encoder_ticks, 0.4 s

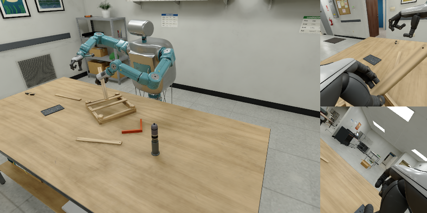R joints -22 107 30 116 70 -22 40, 570 -316 267, 38 20 -90, 87 26 42, 27, tips 16 17 106, 17 76 108, 7 43 74. L joints 79 20 -61 98 70 -65 51, 508 -72 209, -31 -48 -82, -86 50 3, 25, tips 15 -27 125, 24 -67 125, 7 -67 125. Torso joints 229. Base. Camera 1301 1136 761, -67 -55 -49, -63 78 -2
1803,3260,2393,3365,2846,1795,2505,27,16,17,106,17,76,108,7,43,74,2945,2273,1354,3167,2844,1308,2631,25,15,-27,125,24,-67,125,7,-67,125,229,0,0,2048

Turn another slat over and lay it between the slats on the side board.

1804,3263,2386,3366,2814,1794,2483,27,16,17,106,17,76,108,7,43,74,2968,2240,1323,3073,2934,1293,2305,10,16,-35,123,24,-64,124,7,-63,124,229,0,0,2048
